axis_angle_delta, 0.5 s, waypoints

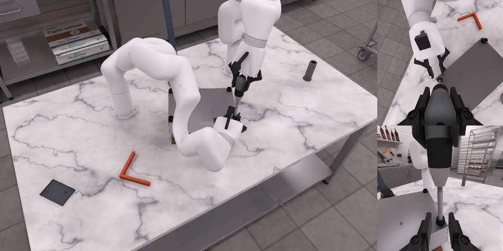R 511 -15 208, -62 76 -18, 78 63 -1, 30. L 480 24 344, 12 -32 -94, -93 -37 0, 36. Camera 1110 -552 1049, -58 33 -75, 49 87 0

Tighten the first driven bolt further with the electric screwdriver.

right position: 1.3 -1.6 0.8; rotation: 0.90 0.44 0.05 0.2
left position: 0.0 0.0 0.0; rotation: -0.26 0.95 0.18 0.2; gripper: 0.0
